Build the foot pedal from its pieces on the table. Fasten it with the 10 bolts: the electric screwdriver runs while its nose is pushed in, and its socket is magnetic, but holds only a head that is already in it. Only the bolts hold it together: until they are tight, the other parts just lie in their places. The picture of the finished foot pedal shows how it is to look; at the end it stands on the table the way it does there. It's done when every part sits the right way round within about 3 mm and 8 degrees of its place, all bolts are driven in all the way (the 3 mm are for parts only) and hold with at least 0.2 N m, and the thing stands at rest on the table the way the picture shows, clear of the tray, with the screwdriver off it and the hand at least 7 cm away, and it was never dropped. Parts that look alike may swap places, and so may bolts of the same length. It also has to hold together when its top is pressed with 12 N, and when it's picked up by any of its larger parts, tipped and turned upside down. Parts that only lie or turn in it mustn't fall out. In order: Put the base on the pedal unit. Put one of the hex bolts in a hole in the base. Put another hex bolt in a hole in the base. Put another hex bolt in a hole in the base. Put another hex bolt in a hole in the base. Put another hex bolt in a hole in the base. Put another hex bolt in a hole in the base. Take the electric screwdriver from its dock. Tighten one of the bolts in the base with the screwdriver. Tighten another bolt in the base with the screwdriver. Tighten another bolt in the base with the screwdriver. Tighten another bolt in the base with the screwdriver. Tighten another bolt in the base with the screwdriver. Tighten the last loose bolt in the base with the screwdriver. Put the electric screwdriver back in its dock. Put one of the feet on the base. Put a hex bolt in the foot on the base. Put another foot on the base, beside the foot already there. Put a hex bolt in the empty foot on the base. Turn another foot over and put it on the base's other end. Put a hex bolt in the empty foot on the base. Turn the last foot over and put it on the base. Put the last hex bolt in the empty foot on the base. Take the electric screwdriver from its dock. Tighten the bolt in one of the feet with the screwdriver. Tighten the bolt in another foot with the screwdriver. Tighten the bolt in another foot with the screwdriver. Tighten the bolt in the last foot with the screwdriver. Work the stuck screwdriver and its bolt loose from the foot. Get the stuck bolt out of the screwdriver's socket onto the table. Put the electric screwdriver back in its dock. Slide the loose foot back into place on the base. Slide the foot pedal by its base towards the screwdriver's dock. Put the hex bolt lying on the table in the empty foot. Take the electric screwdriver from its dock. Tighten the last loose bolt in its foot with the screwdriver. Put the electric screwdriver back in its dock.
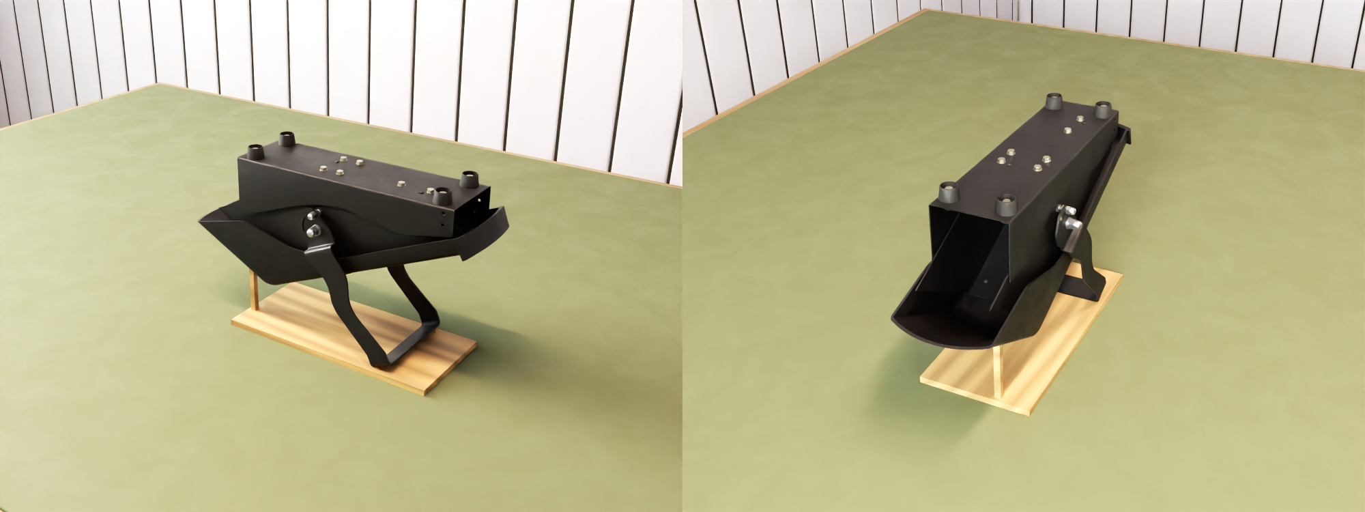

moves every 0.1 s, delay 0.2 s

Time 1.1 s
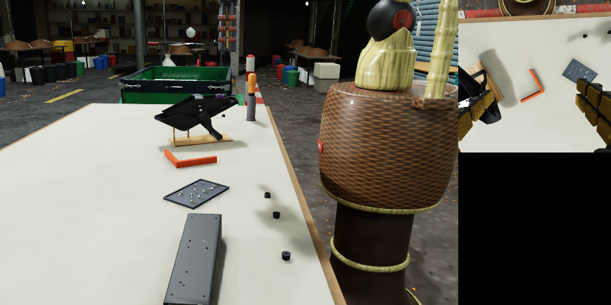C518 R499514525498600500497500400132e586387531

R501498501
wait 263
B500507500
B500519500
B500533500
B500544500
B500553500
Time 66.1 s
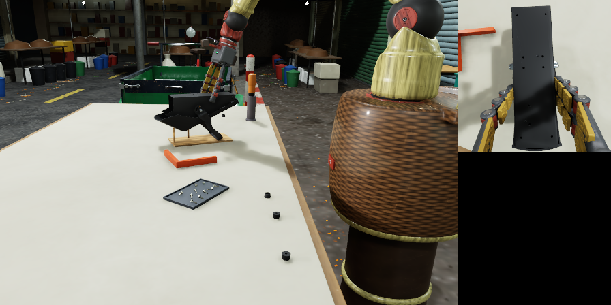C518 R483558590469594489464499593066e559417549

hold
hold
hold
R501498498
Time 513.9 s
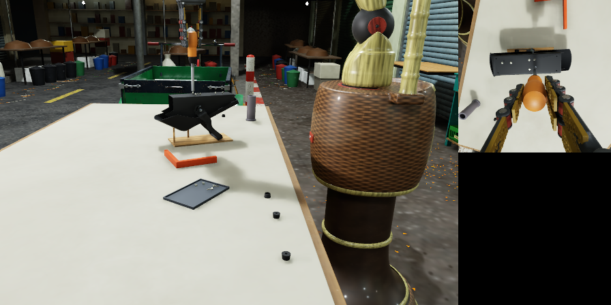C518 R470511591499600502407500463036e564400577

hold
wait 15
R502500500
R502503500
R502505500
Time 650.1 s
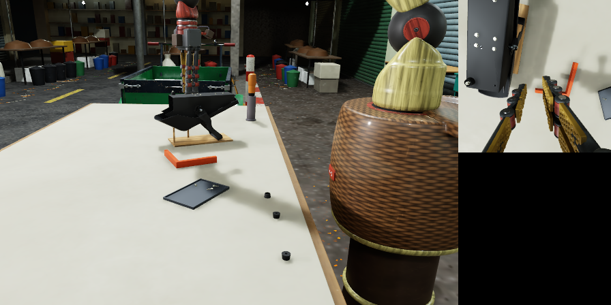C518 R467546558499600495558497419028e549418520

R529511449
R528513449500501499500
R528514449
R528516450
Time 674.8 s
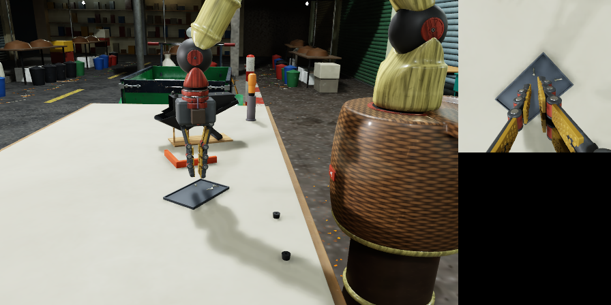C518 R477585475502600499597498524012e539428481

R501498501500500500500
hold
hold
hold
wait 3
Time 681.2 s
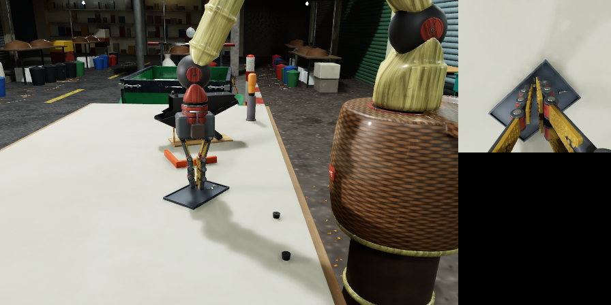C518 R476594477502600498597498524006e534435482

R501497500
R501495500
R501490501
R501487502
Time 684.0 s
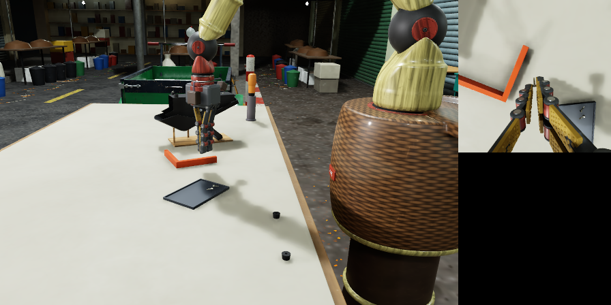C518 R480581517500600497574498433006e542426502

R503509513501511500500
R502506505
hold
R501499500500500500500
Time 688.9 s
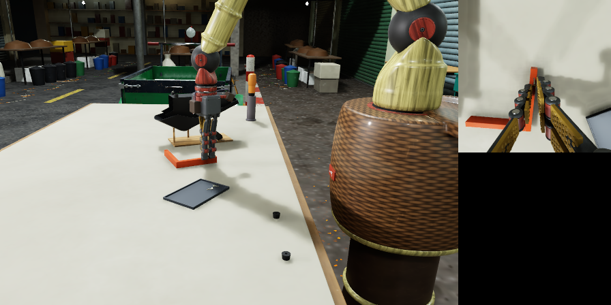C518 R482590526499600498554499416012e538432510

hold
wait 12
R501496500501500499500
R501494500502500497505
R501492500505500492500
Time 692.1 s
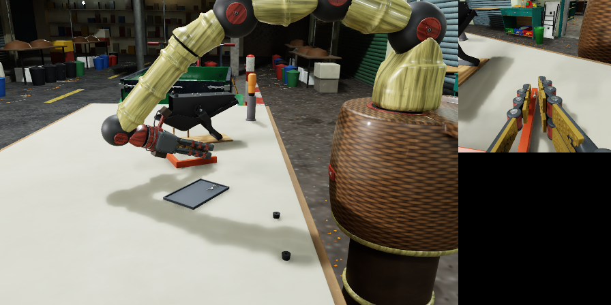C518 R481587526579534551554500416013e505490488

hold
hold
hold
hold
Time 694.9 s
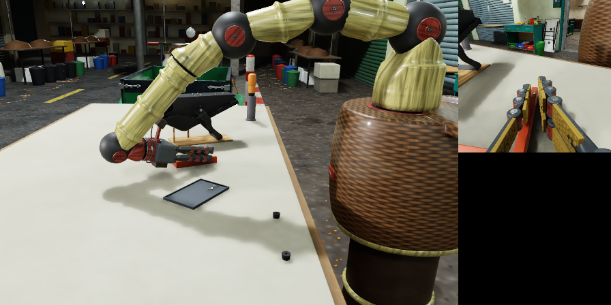C518 R482589526581525553555500416013e504502487

R501499500500500500487
hold
hold
hold
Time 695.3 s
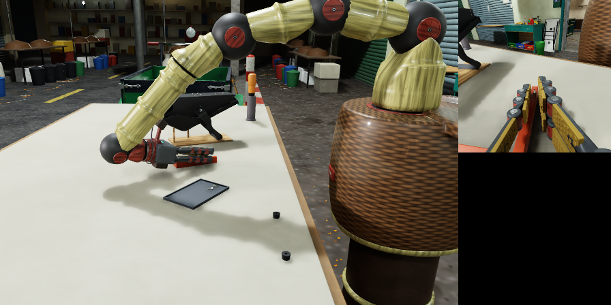C518 R482590526581525553555500416013e504503487

hold
hold
hold
hold
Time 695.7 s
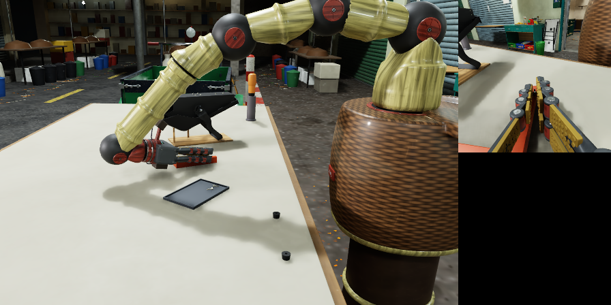C518 R482590526581525553555500416006e504503487

hold
hold
hold
hold
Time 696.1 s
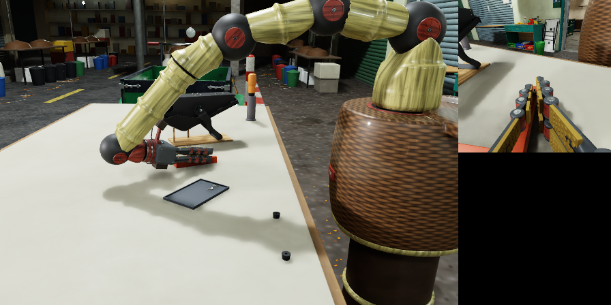C518 R482590526581525553555500416006e504503487

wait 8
R501495501
R501489502499500501500
R500481503498500504500
R499474505495501507500
R496468508492501512500
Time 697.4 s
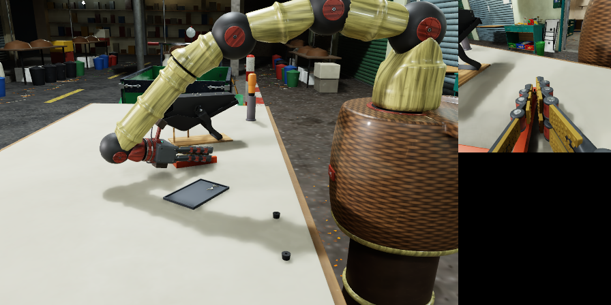C518 R482589526581525553555500417006e504501488

R494463511489501517500
R492460514487501520500
R492459515485501522500
R492459517484502522500
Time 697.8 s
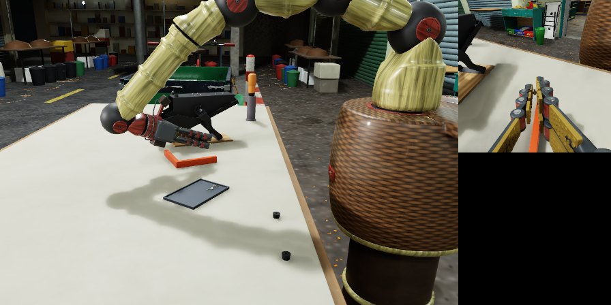C518 R480578529576541550555500416006e506479490

R491457517484502522500
R491456519484502522500
R491455520485502522500
R489457523485502522500
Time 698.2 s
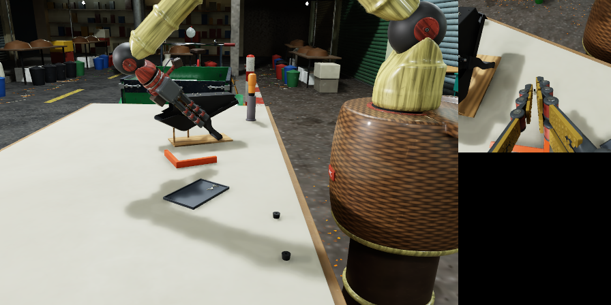C518 R477563535560571537554499416006e518448498

R486463527486502522500
R481472533486503522500
R477481540486503521500
R473488546488503520500
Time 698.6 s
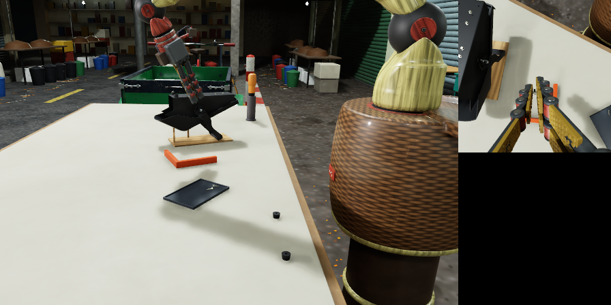C518 R472547544535592519552498415006e534427507

R472493550490503518500
R473497547492503515500
R476501540494502511500
R482504529497502507500
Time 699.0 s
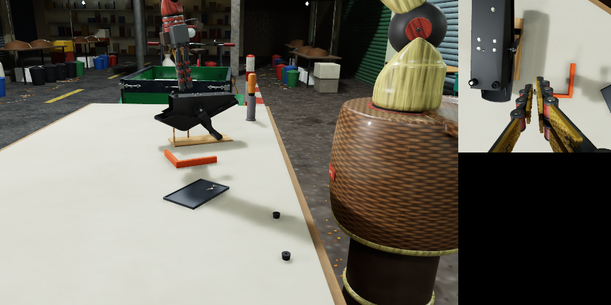C518 R462542561510600501549496413006e541424520

R489505516499501504500
R495504506
R499502500500500501500
hold
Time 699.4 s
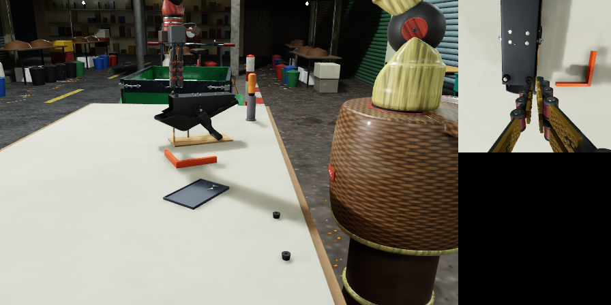C518 R454543574499600495547496412006e539429529

hold
hold
hold
hold
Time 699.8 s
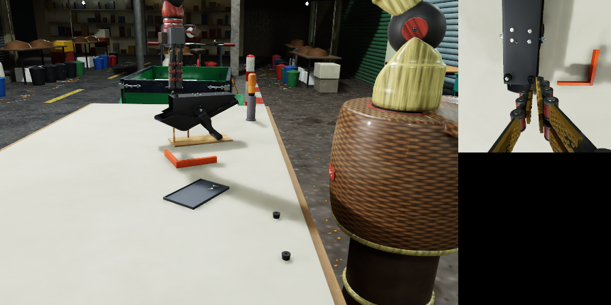C518 R453544575498600495547496412006e539430529

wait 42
R502498500
R505501504
R508503507
R508506506
R506505503
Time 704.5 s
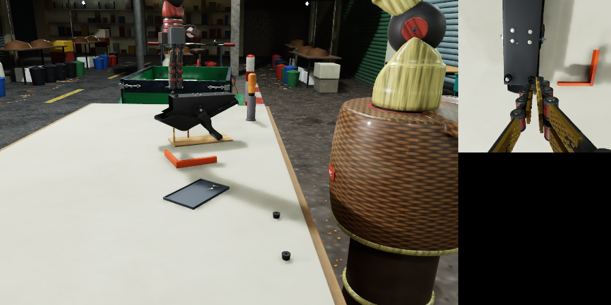C518 R454545575498600495547496412006e539430530

R504503500
R502500499
hold
hold
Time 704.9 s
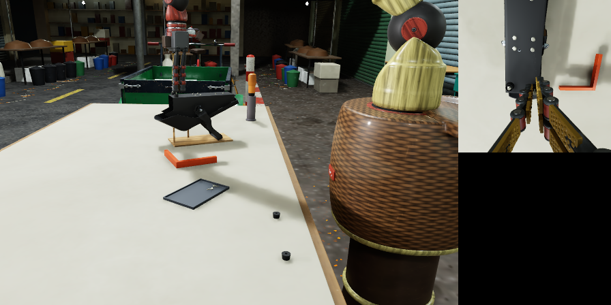C518 R456547577498600494547496412006e540430531

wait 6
R501499499
hold
R500500499
hold
R501499499
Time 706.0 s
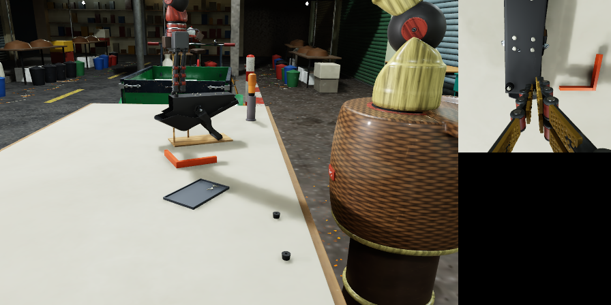C518 R456548577498600495547496412006e539431531

R502499499
hold
R501499499
hold
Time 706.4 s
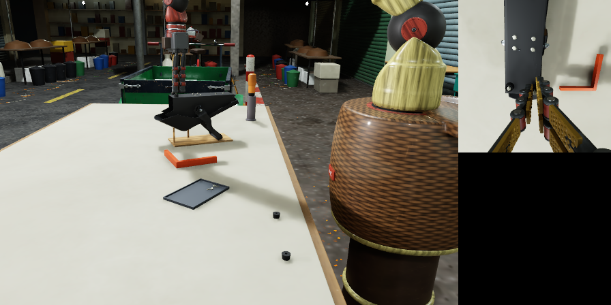C518 R456548577498600495547496412006e539431531

R501499499
R501498499
hold
hold
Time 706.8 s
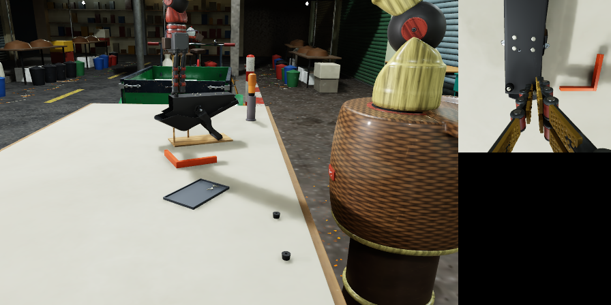C518 R456549577498600495547496412006e539431531

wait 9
R500499499
hold
R500499498
R501499497
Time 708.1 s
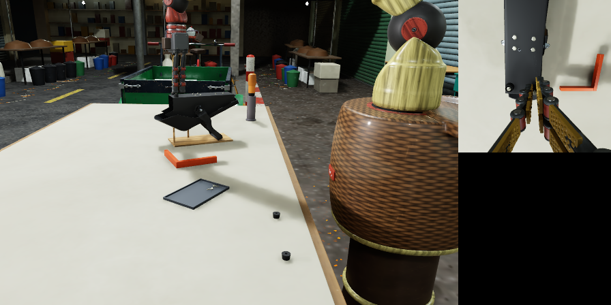C518 R455549577498600495547496412006e539431531

R502499497
R503499498
R503499500
R503499501
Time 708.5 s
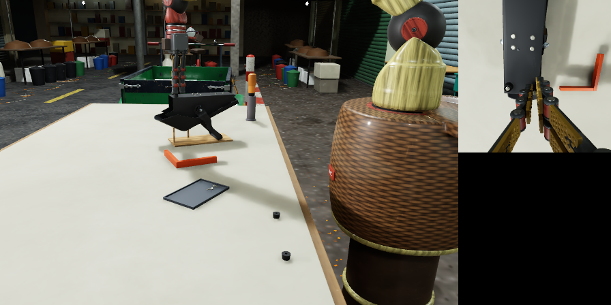C518 R455549577498600495547496412006e539431531

R502499501
R501499501
R500500500
R499499499
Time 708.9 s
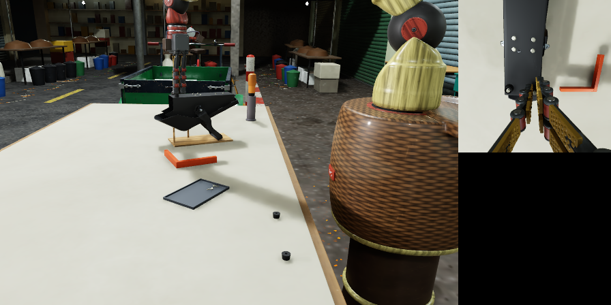C518 R456549578498600495547496412006e539431531

hold
R499499498
R501499498
hold
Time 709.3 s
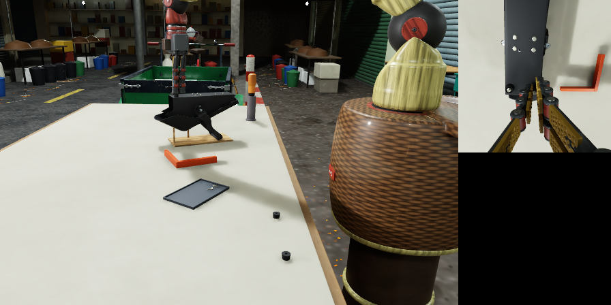C518 R455550578498600495547496412006e539432532

R503499498
hold
hold
hold
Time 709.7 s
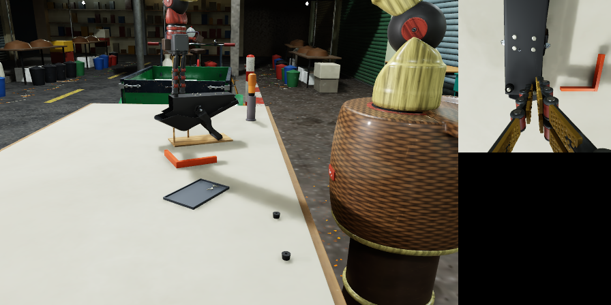C518 R455550578497600495547497412006e539431531

R501499499
hold
hold
hold
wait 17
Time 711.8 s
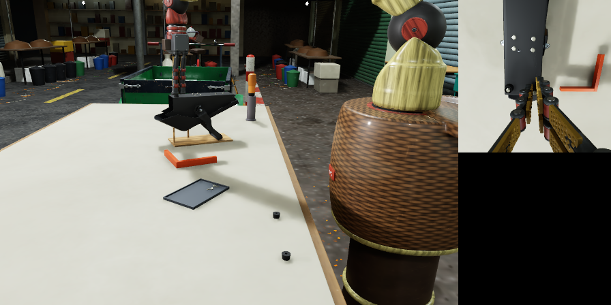C518 R456550577498600495547496412006e539432531

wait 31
R501498499
hold
hold
R501497499500500500514
R501498499500500500505
R501498499
hold
hold
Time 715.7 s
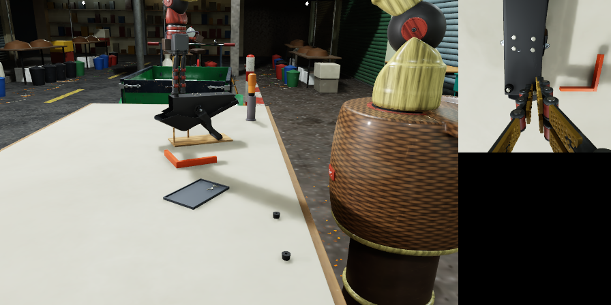C518 R456550577498600494547496412006e539431531

hold
R501497499
R501494499
R501490498
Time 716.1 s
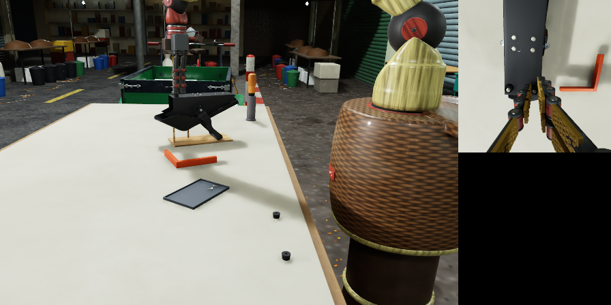C518 R456549577498600494547496412011e539431531

R501486497
R504485492
R509485484
R515489473501500500517
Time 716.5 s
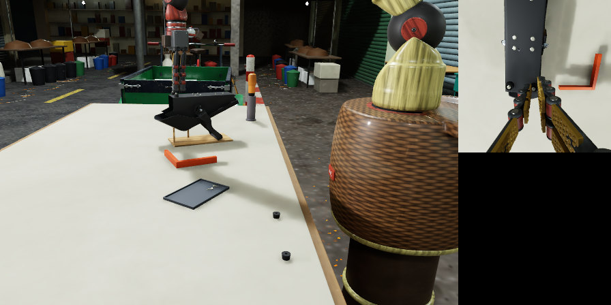C518 R456546577498600495547496412011e540430531

R519493462
R523498453
R525500448500499500500
R526502446
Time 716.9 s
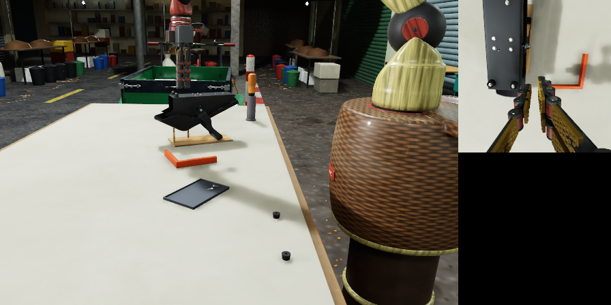C518 R461543565497600496547497412011e545423525

R527503443
R527504443
R527506444
R526508446500499499500
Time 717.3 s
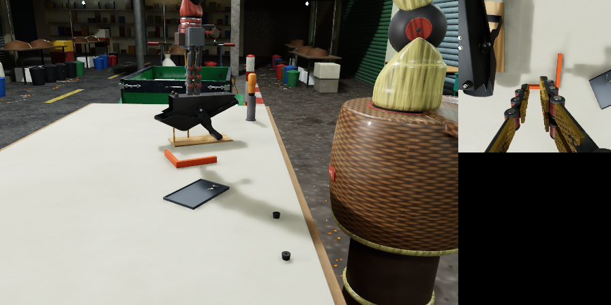C518 R471544544497600496548498412023e552414514

R526509446
R527510445
R528512446
R528513447499499500500
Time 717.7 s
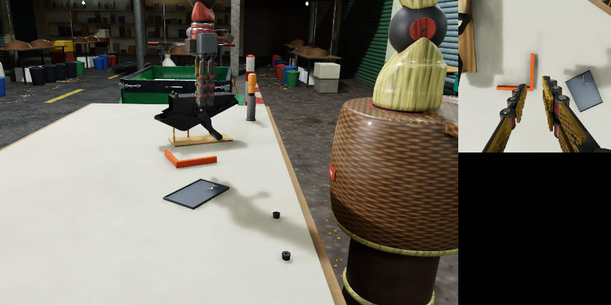C518 R481548522498600497549499413028e559409503

R527513447
R526512447
R525513448500499499500
R524515449
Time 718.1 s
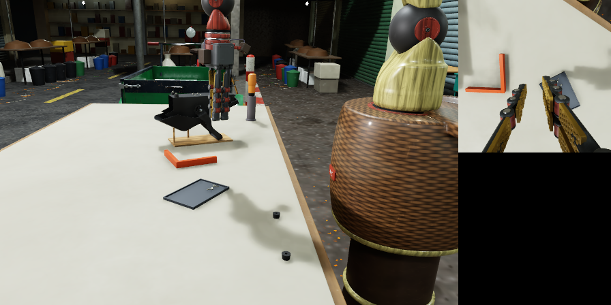C518 R492554500497600497549499413028e564407494

R524518449
R525520450
R526520451
R526521451499499500500
